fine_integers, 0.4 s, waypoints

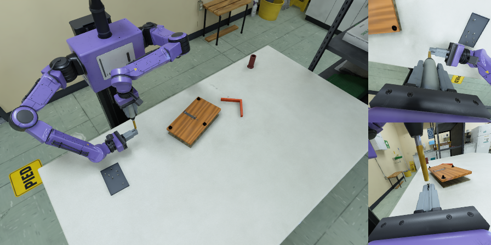R 401 -109 104, 0 100 -3, 100 0 0, 3. L 401 -100 258, 1 0 -100, -2 -100 0, 32. Base. Camera 1097 -345 1088, -47 38 -79, 63 78 0
40068,-10885,10357,-12325,-12318,-11931,250,40064,-9969,25795,-31369,293,-106,3175,0,0,0

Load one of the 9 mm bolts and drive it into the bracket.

40029,-10865,10408,-12323,-12315,-11930,588,40189,-9973,24578,-31380,283,-114,0,17,-1,0
